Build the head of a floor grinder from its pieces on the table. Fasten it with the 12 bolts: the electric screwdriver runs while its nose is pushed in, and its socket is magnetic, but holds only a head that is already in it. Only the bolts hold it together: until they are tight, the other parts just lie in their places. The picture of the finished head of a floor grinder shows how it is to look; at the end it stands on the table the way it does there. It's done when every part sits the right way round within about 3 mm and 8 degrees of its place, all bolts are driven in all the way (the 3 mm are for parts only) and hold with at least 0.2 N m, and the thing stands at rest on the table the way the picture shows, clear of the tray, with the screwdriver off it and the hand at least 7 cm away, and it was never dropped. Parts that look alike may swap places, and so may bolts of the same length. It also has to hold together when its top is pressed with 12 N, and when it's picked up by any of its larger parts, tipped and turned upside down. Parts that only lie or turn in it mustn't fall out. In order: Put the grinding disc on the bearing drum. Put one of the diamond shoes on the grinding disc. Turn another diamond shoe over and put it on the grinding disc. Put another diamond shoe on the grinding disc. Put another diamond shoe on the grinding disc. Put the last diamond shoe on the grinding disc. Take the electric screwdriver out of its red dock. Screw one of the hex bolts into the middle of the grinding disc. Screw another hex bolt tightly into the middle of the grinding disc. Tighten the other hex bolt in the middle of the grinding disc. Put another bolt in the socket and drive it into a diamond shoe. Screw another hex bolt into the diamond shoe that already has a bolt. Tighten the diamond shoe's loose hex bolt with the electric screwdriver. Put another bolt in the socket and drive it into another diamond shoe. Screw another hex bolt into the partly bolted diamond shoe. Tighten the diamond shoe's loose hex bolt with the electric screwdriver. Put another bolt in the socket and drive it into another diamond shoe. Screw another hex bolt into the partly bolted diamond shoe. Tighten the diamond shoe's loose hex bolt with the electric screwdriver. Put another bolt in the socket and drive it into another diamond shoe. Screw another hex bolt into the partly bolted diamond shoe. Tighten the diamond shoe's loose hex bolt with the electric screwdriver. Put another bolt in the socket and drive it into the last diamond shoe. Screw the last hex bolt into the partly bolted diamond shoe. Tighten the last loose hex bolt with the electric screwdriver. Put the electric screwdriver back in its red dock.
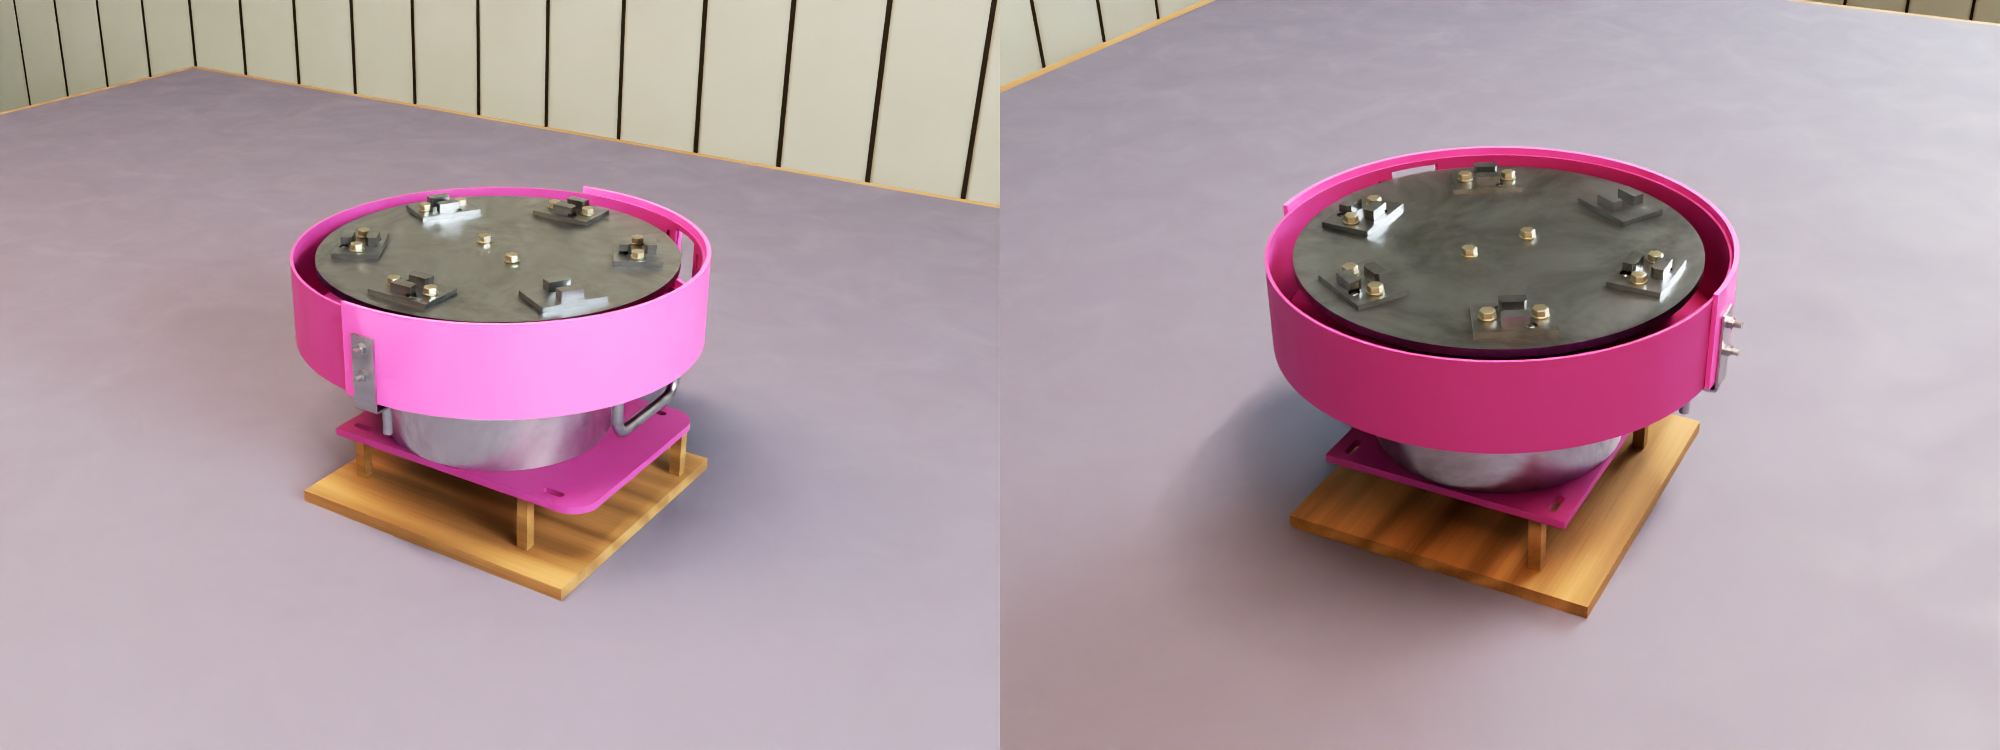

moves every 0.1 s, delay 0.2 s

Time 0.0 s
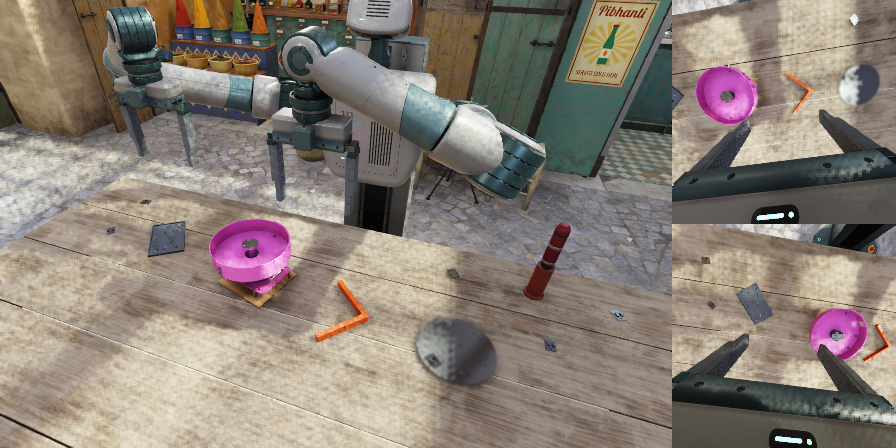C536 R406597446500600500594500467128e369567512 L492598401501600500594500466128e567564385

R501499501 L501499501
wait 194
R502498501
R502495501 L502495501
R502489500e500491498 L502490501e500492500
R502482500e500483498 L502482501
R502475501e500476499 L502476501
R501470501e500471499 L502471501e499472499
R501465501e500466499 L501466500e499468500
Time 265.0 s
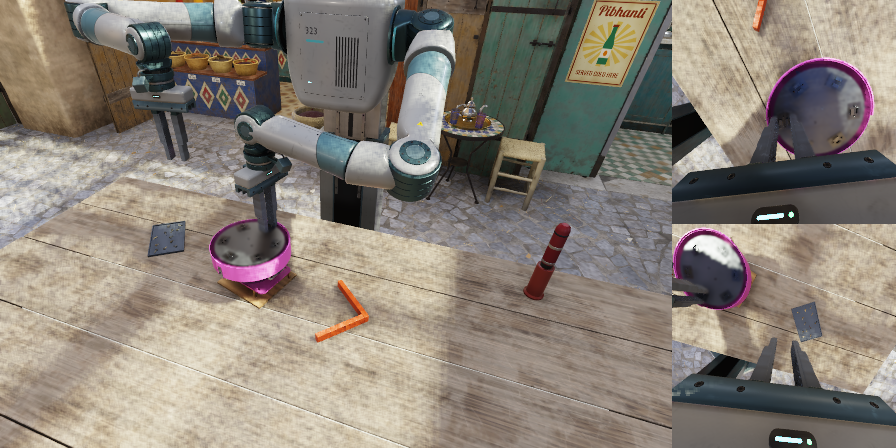C536 R403606466500600500401500517027e344536527 L460641441501600499444500417021e539583414

L501501501
hold
hold
hold
hold
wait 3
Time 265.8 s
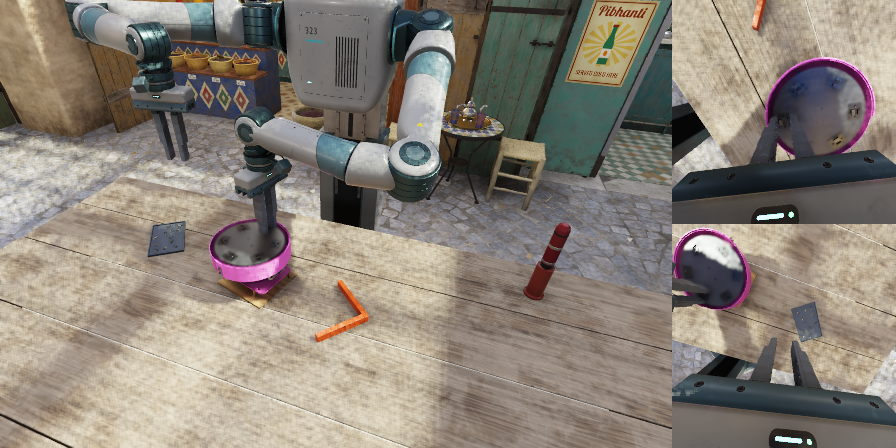C536 R403606466500600500401500517027e344536527 L460642441501600499444500417021e539583414

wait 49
L501500501
hold
hold
L501500501500500500515
hold
L502500501501500500493
L503500502501500500494
L502499501
L501495500
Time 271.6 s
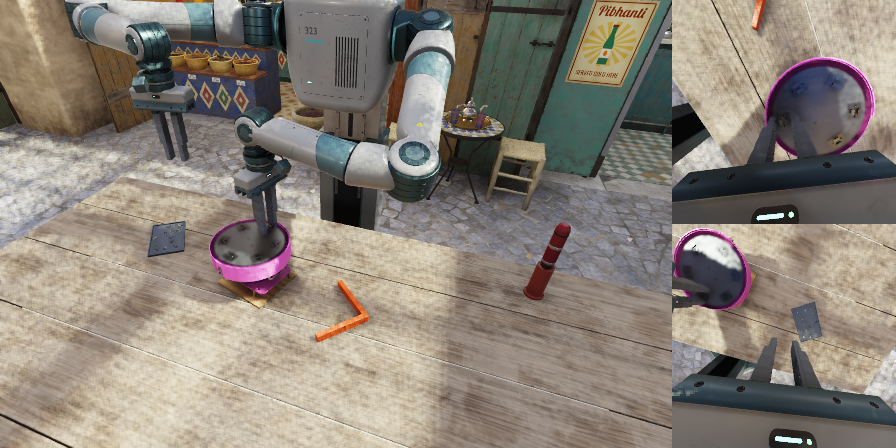C536 R403606466500600500401500517027e344536527 L460642441501600500444500417027e539583414

L501490500
L506482500500502500500
L514477500500506500503
L528477498500512500500
L541479495500519500506
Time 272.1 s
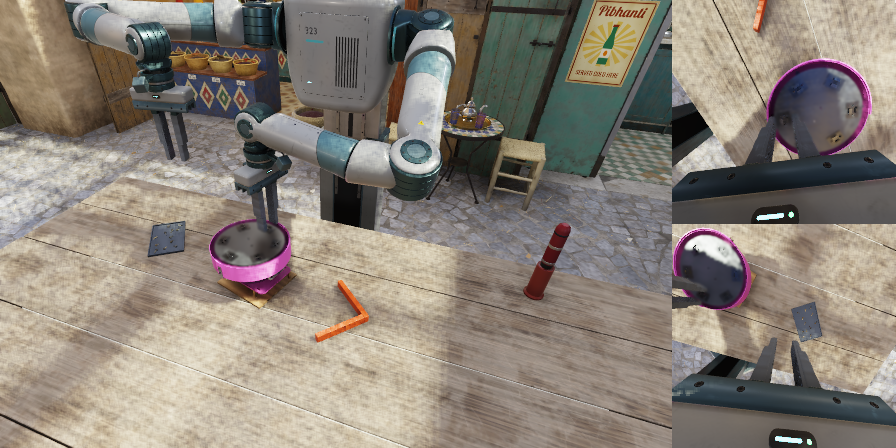C536 R403606466500600500401500517027e344536527 L461639441501600500443500418032e539582414

L553483493500525500500
L561487492500529500506
L566489492500532500500
L568490492500533500506
L569490492500533499500e572480501
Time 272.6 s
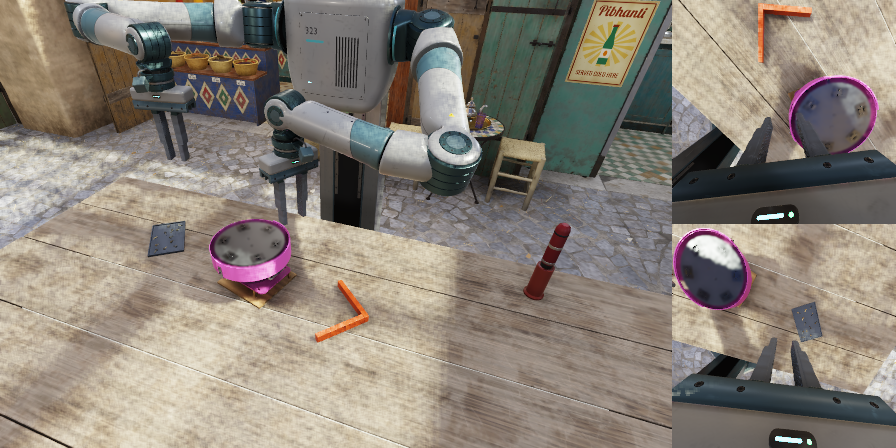C536 R403606466500600500401500517027e344536527 L479631438500600499421500439044e555576409

L569490492500533499504
L569491492500533499500
L569491492501533499500
L569491491501533499500
L568491490500533500500
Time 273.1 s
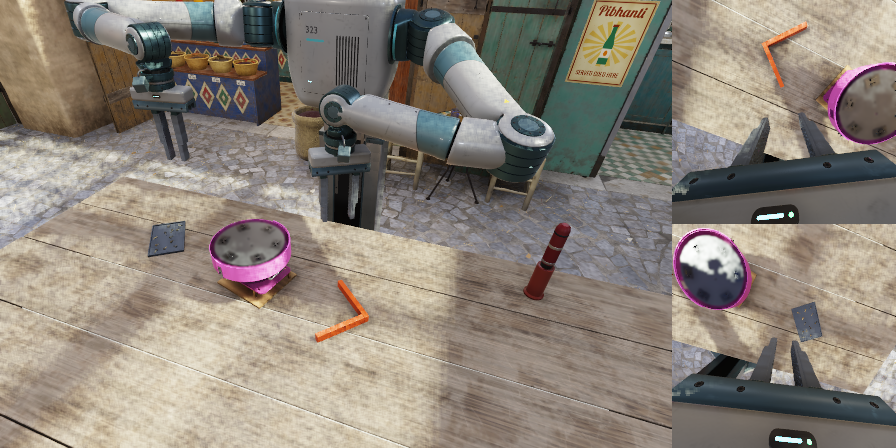C536 R403606466500600500401500517027e344536527 L507628434500600499402500482054e584569410

L567491488500533500500
L566491487500533500504
L566491485500534499500e567475540
L566491485500534499500
L568491488500533499500
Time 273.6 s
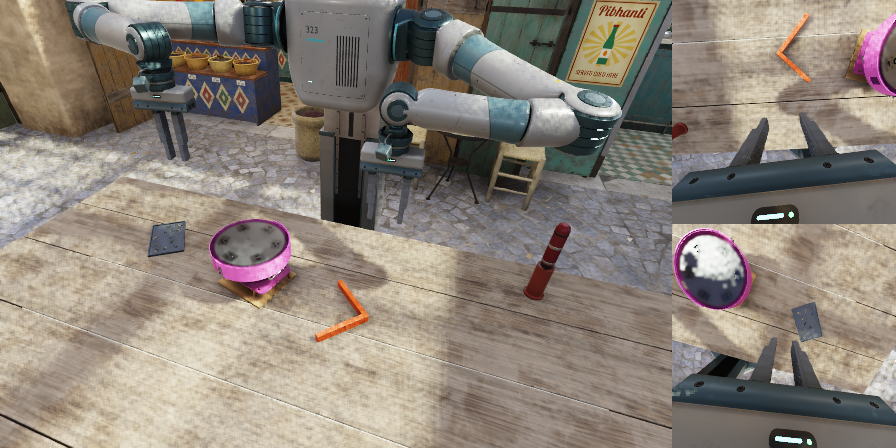C536 R403606466500600500401500517027e344536527 L534624428499600500404499529058e616561420

L569491492500533500500
L571490496500533500500
L571490500500534500500
L571490500500534500503
L570490500500534499500
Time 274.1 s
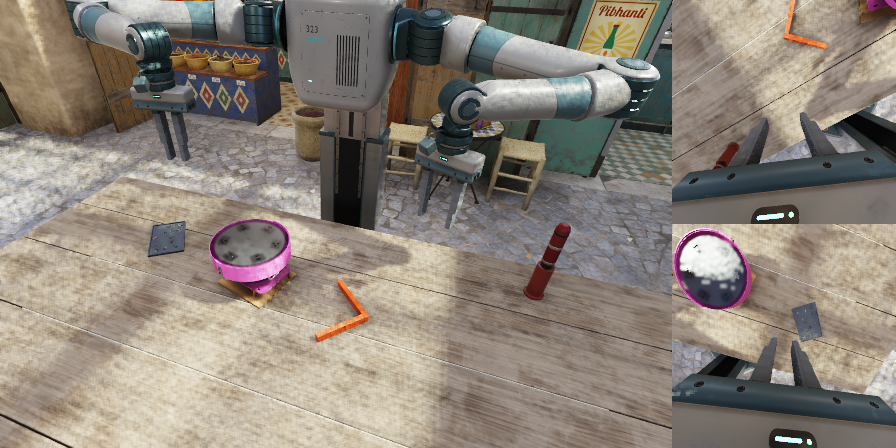C536 R403606466500600500401500517027e344536527 L562621424499600501428499570058e643551441

L569490498500533499494
L569490496500533499500e527484558
L568490495500533500500
L568490493499534500500
L568490493499534500500e513490545
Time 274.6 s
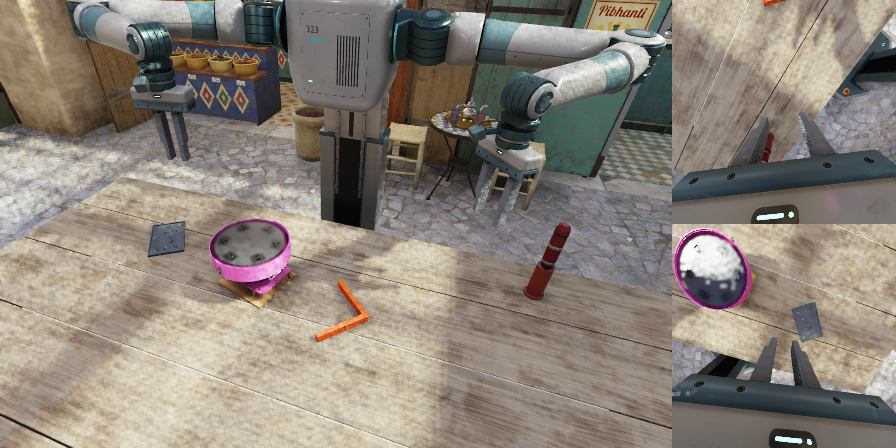C536 R404606466500600500401500517027e344536527 L591617422499600501468499595055e660542467

L568491493499533499500
L565492493500532499500
L560492494500529499500
L548494495500524499500
L535495497500517499500
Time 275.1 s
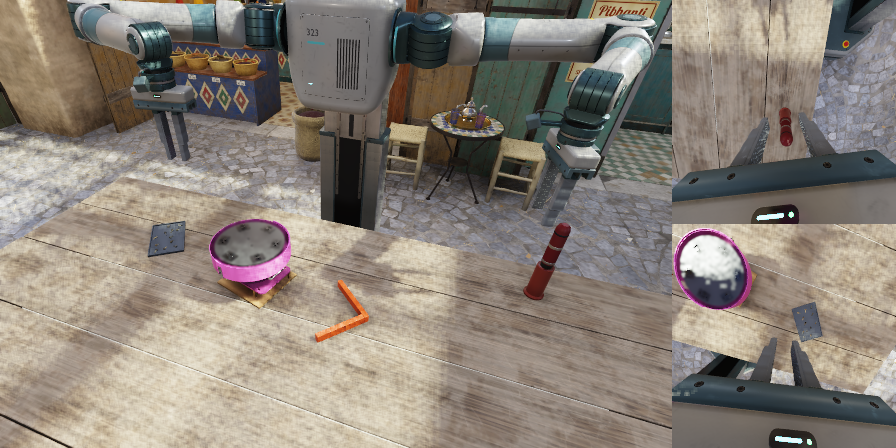C536 R404606466500600500401500517027e344537527 L618614418499600501514499599055e666537487

L520497499500510499500
hold
L503498501
hold
hold
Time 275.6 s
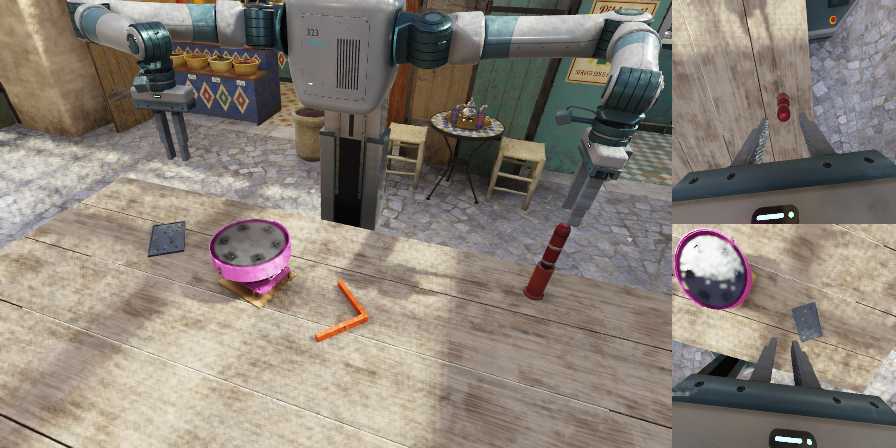C536 R404606466500600500401500517027e344537526 L629613417500600502533499594055e667535492

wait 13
L500500501
L500503501
L500509501
L500520500
L500530500
L500540500
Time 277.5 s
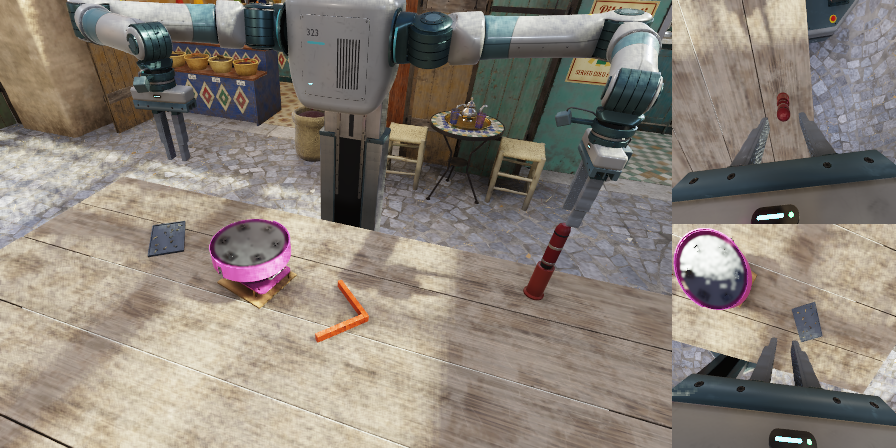C536 R404606466500600500401500517027e344537526 L630614417500600502533499594055e667535492

L500546501
L500548502
L500547502
L500542502
L500536501499500500496
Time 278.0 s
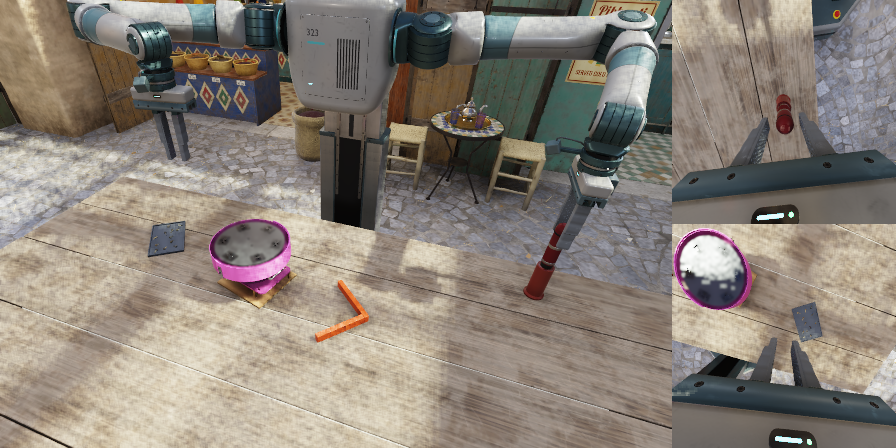C536 R404606466500600500401500517027e344537527 L630630416500600502533498594055e666536488

L499526501
L499517501
L500509501
L500503501
hold
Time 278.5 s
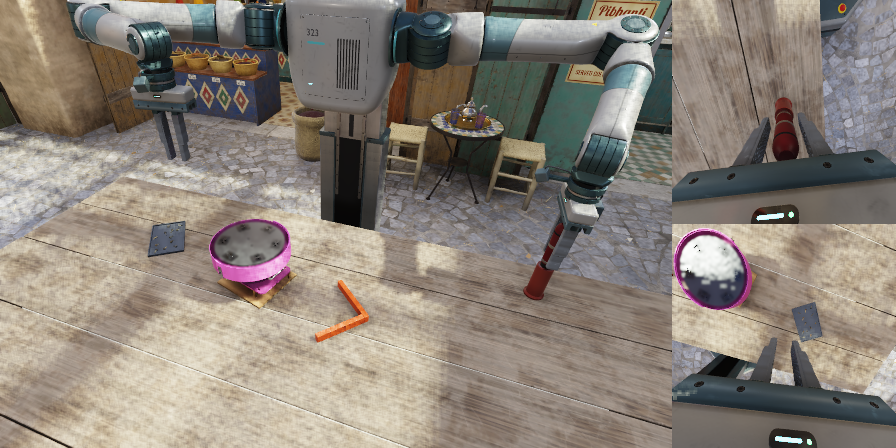C536 R404606466500600500401500517027e344537527 L630644416500600502533499594051e665538483

L499499501500501500468
hold
hold
hold
L499499501500500500490
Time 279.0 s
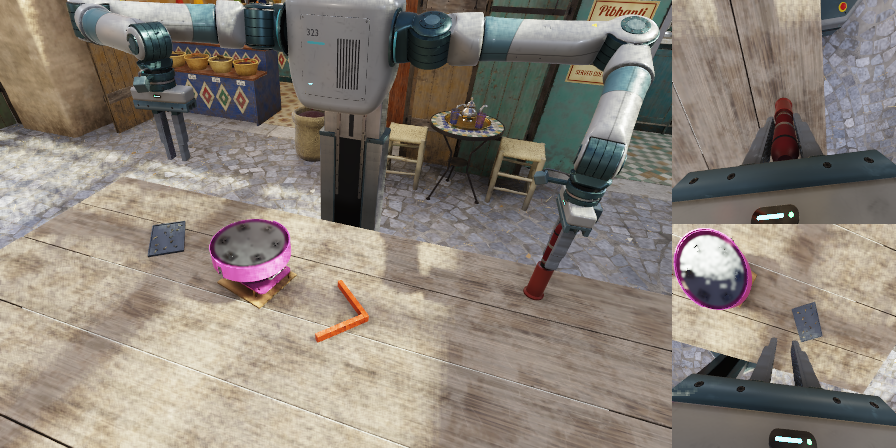C536 R404606466500600500401500517027e344537527 L630645416500600501533499594030e665538483

L499499501499500500490
hold
hold
hold
hold
hold
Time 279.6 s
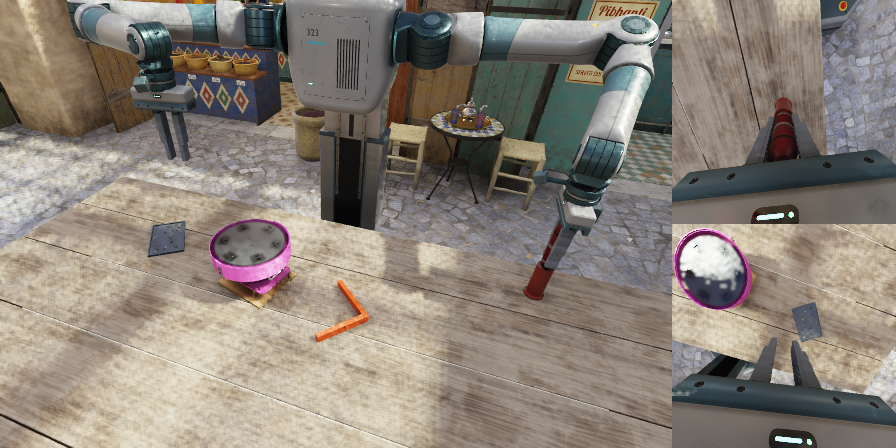C536 R404606466500600500401500517027e344537526 L630645416500600501534499594030e665538483

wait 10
L499498501
L499496501
L499492501
L500485501
L500474501e502499509
L501461501
L500449501
L500439502
L500435502
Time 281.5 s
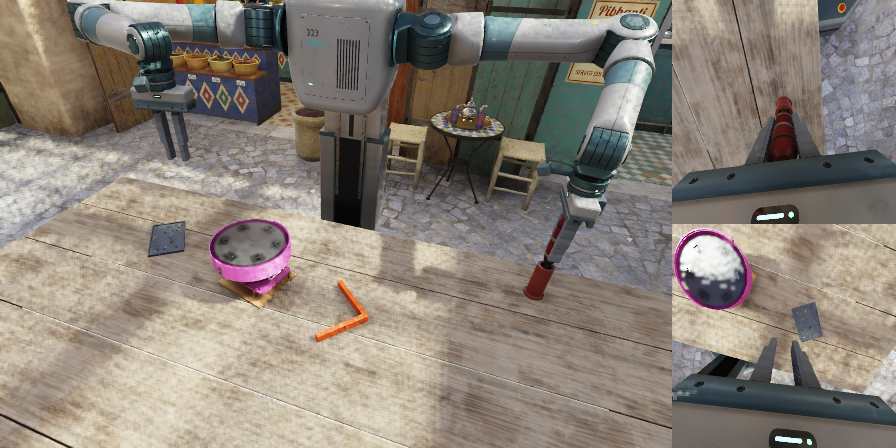C536 R404606466500600500401500517027e344537527 L630637416500600501534500594030e666537487

L499435502501500500500
L499443502e501500506
L499455501
L499469501
L500482501
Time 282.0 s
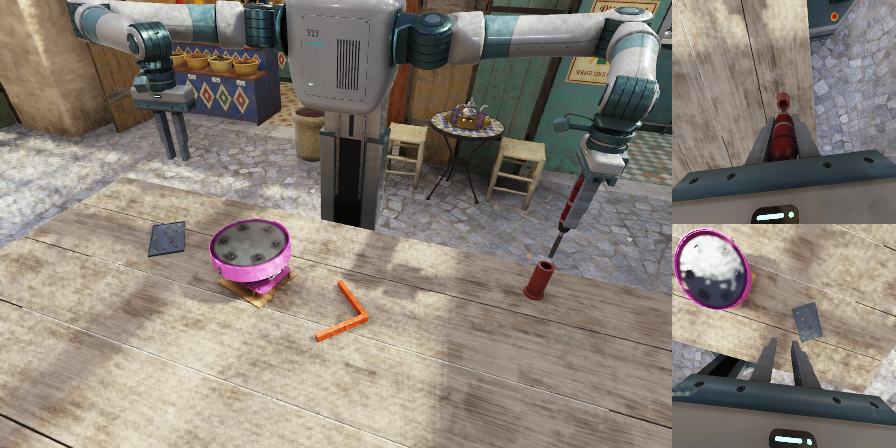C536 R404606466500600500401500517027e344537527 L630612417500600501534499594030e667535492

hold
hold
hold
hold
hold
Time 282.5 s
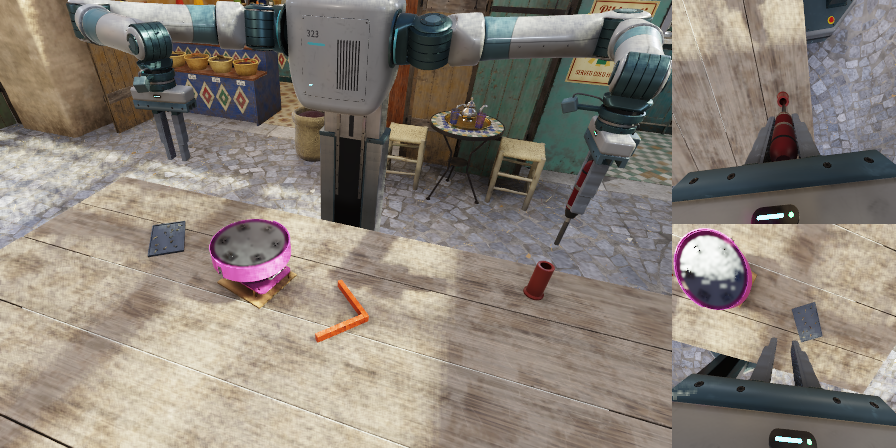C536 R404606466500600500401500517027e344537527 L630607416500600501534499594030e667535493

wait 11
B500498500
B500491500
B501478500
B501464500
B501452500
B502444500
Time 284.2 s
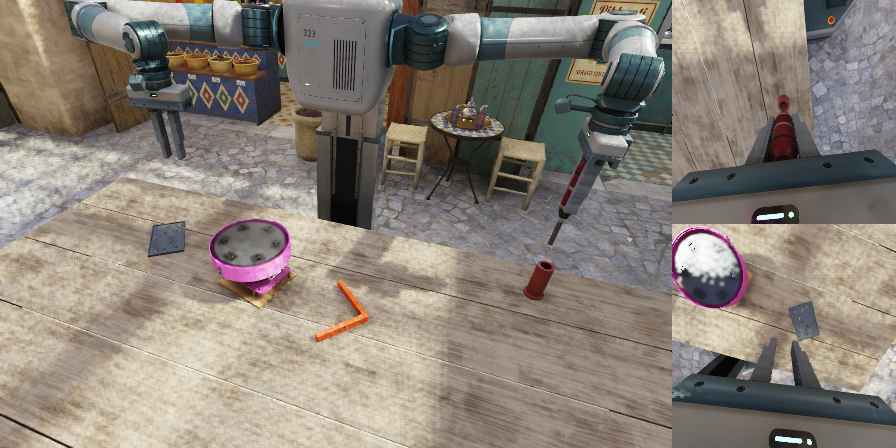C536 R399605467499600500401499517027e340537528 L625607418499600502534499594030e663535494

B502439500
B502439500
B502442500
B502448500
B501456499
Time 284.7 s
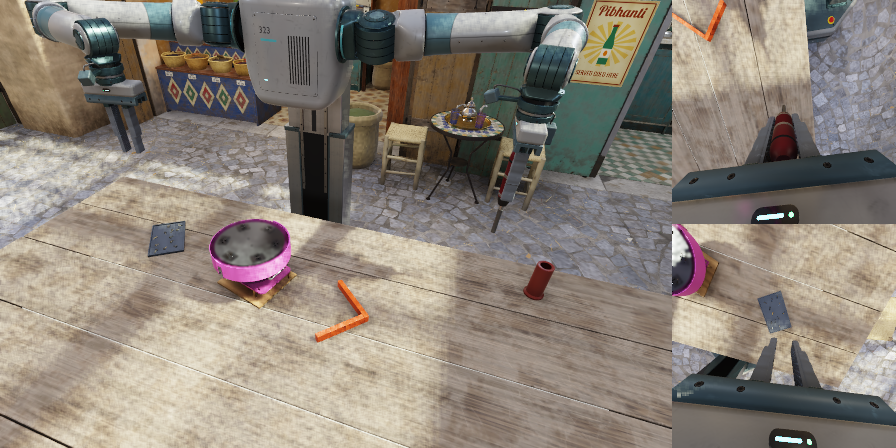C536 R368606477500600500401500517027e312537537 L594606428500600501534499594030e634535503

B501468499
B501482500
hold
hold
hold
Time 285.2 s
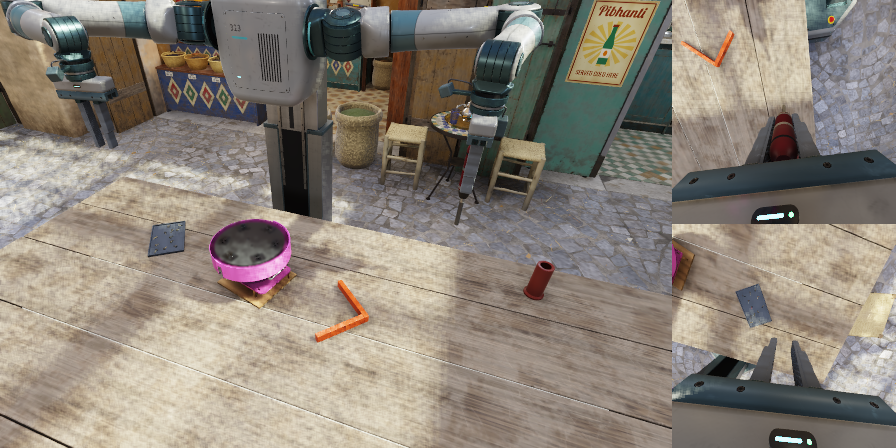C536 R350606483500600500401501517027e292537544 L576606434501600501534499594030e615535509

hold
hold
hold
hold
hold
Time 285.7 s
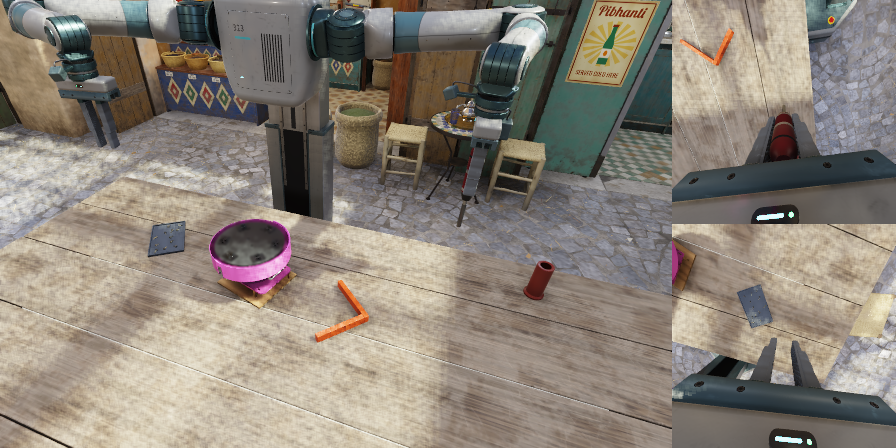C536 R351606483500600500401500517027e292537543 L577606433500600501534499594030e615535509

hold
hold
hold
hold
hold
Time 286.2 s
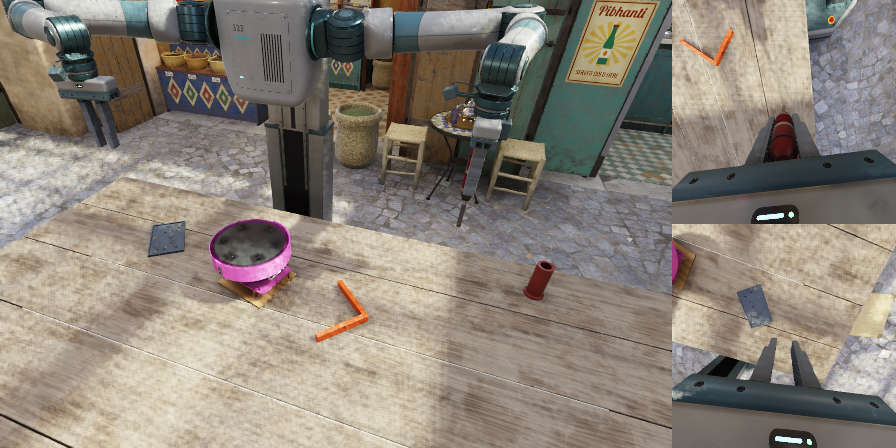C536 R352606482500600500401500517027e292537543 L578607433500600501534499594030e615535509

hold
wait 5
R499500501500500500503
R500503500500497500500 L494498501
R502507499500492500494 L486498499
R504514496500483500500 L472498497
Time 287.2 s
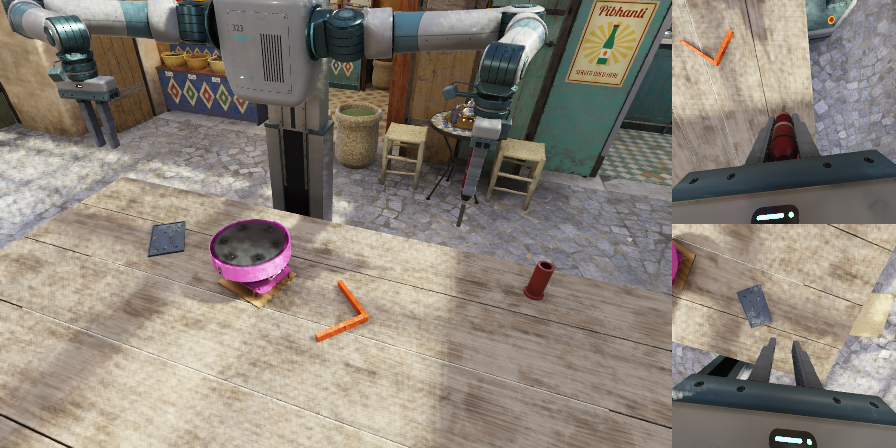C536 R351606482500600500401500516030e292538543 L577607433500600501534499594030e615535509

R506521493500475500494 L458498495
R508529491500467500500 L445498494
R509534489500462500494 L436498493
R510536488499459499500e506516480 L432498493
R511537488499458499497 L430499493
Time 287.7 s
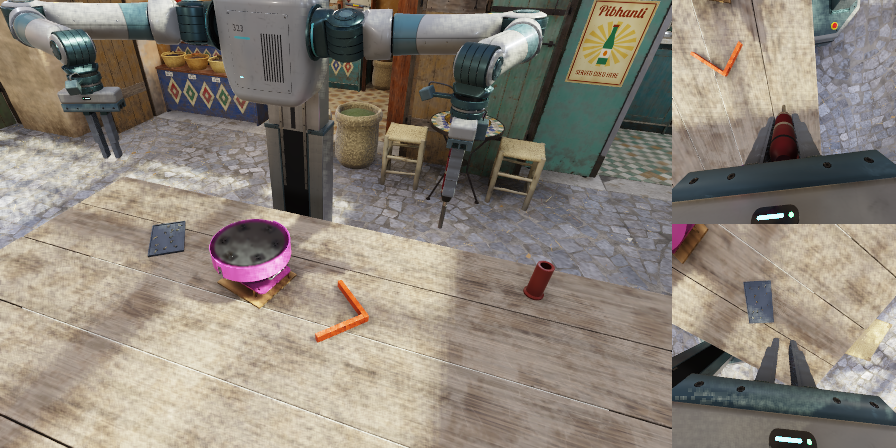C536 R354614480500600501401500486013e293541539 L563607431500600501534499594030e613537501

R511537488499458500500 L430499493e477520441
R511537488499457500500 L431499493
R511537487499457500500 L431498492
R511537488500457500500 L430498492
R511536487500458500500 L430498493e458517438
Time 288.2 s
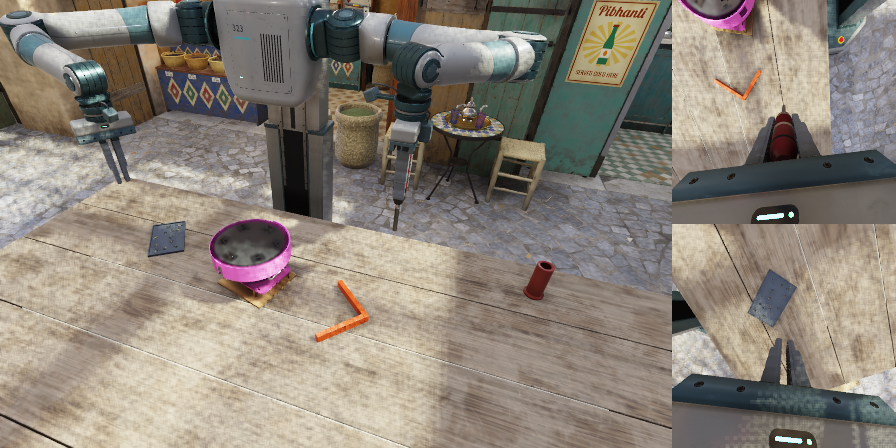C536 R359631473500600500431500428009e296549529 L532607428501600501534498594030e602547474

R511536487500458499500 L430498493
R511537488499457499500e512515479 L430498494
R511537488499457499500 L430498494
R510535489499459500500 L431498493
R510532490499462500500 L431499493
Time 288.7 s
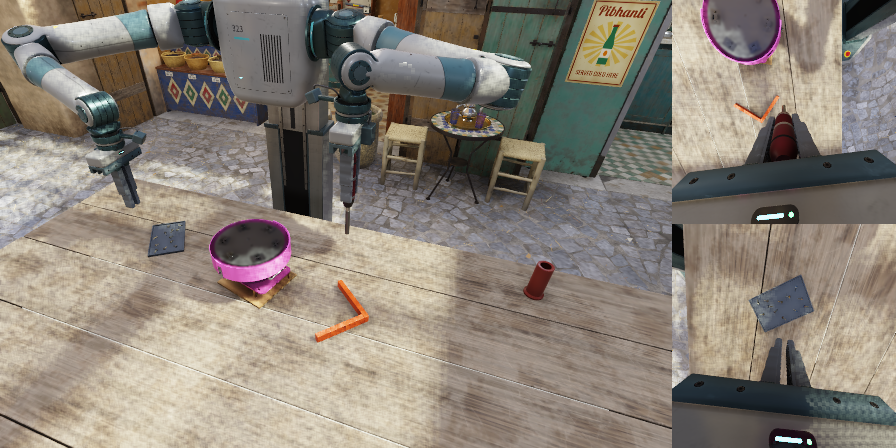C536 R363645468500600501478501402009e300555522 L507607425501600502534498594030e588552454

R508525491499470500500 L434499493
R506518494500478500500 L437498494
R504511497500487500500 L449497495
R502505499499493500500 L462497496
L477498498
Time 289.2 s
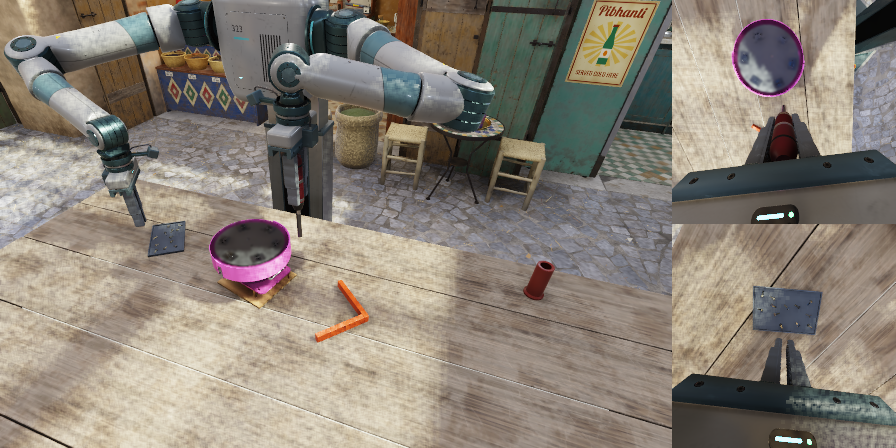C536 R366656464500600501524501403009e304560515 L479607422501600502534498594030e563557435

hold
R501499501500500500500
hold
hold
R500499501
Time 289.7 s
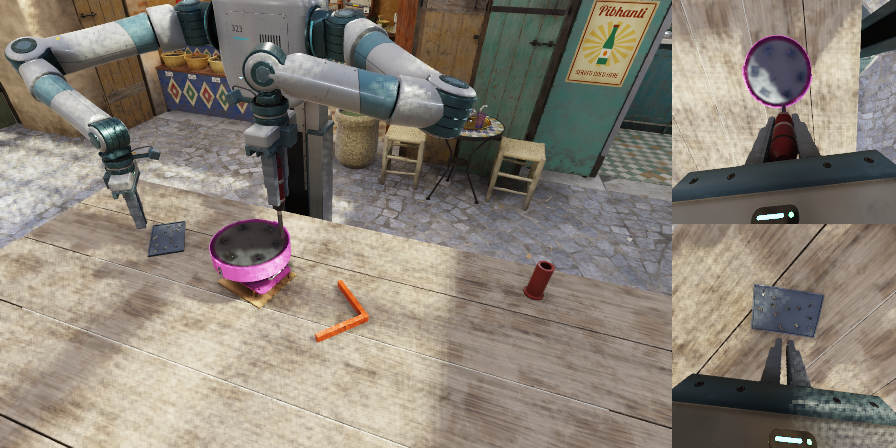C536 R367657464500600500528500404009e305560514 L472607421500600501534499594030e554558431

hold
hold
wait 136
R500499501500501500500
R501499501500505500500
R502500501501510500500
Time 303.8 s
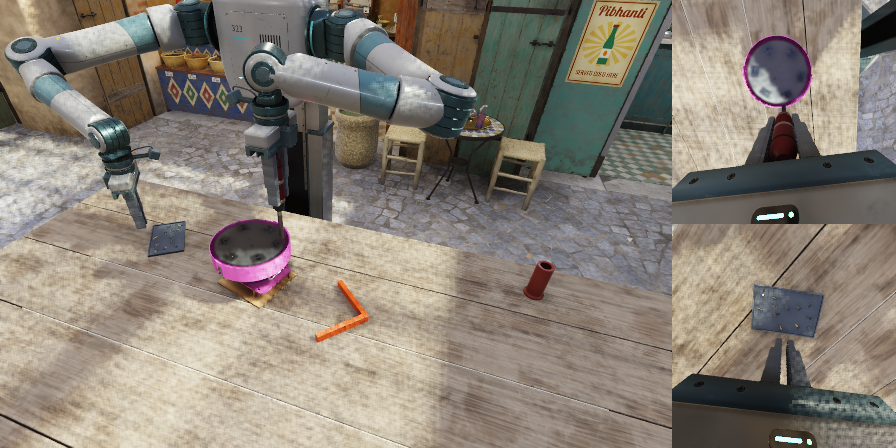C536 R366657464500600500527500404009e305560514 L472607421500600501534499594030e554558431

R503502501502519499500
R504504501502527499500
R505505501503535500500e505508495
R506506500504539500500
R507505499504542500500
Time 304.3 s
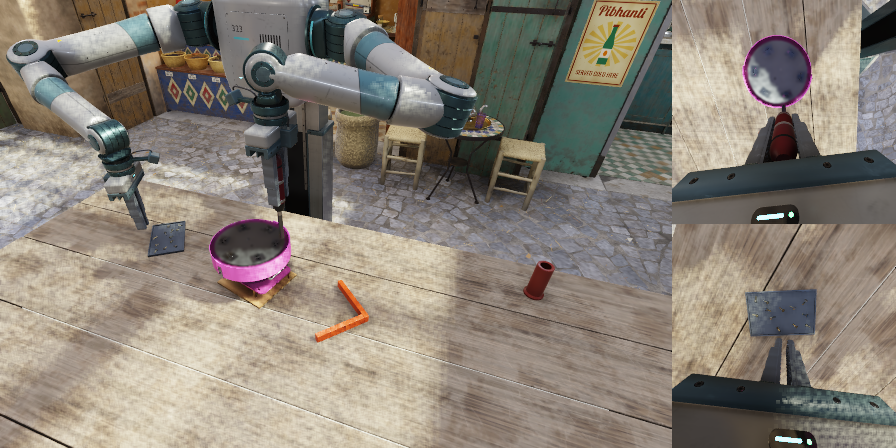C536 R368659464501600503499503400009e305563514 L472607421500600501534499594030e554558431

R507506500504542501500
R507506501504542501500
R506505500504542502500
R507506500505543502500e507509494
R507506500505543502500
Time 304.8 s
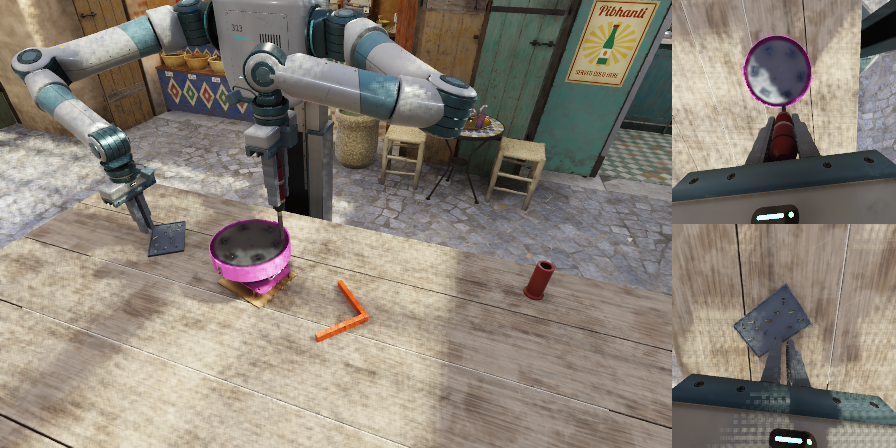C536 R370661463503600507448508415009e307566512 L472607421500600501534499594030e554557431

R507505500505543503500
R506506500505542504500
R506505500505542504500
R506505500506542504500
R507505501506542504500
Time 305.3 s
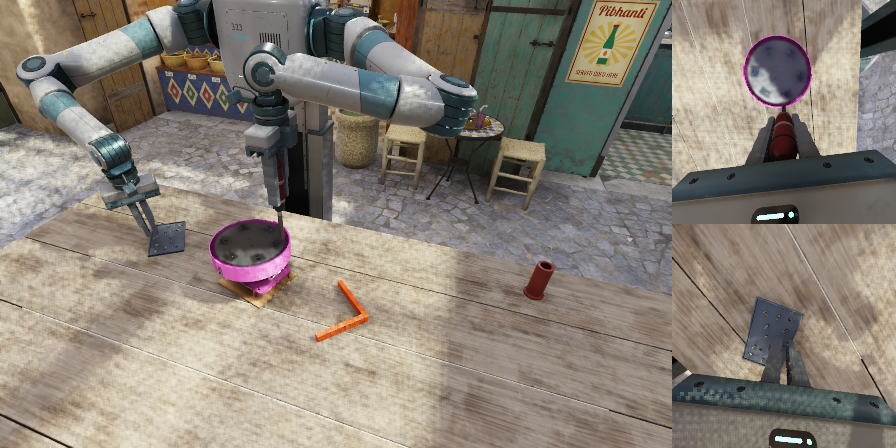C536 R372664463505599512409509461009e310570510 L472607421500600501534499594030e554557431

R506505500506542505500e507508493
R506505500506539505500
R505505500505535505500
R505503500504528504500
R503502501503520503500
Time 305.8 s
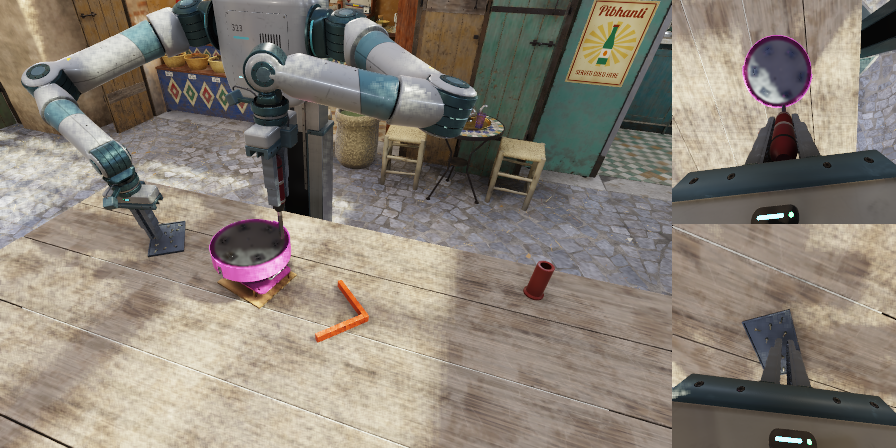C536 R375666462507598517402504519009e312574508 L472607421500600501534499594030e554557431

R502501501502511502500
R500500501
hold
hold
hold
